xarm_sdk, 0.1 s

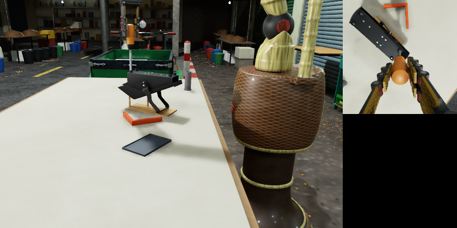R 677 16 351, 5 -2 -100, 91 41 3, 36. Base. Camera 457 1288 400, 3 -95 -31, -100 -3 1
arm.set_servo_cartesian([676.6, 15.8, 350.8, 178.0, 2.3, 114.1])
arm.set_gripper_position(232)
base.move(0.0, 0.0, 0.0)

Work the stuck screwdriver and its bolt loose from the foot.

arm.set_servo_cartesian([676.7, 15.7, 353.7, 177.8, 2.2, 114.0])
arm.set_gripper_position(131)
base.move(0.0, -0.1, 0.0)
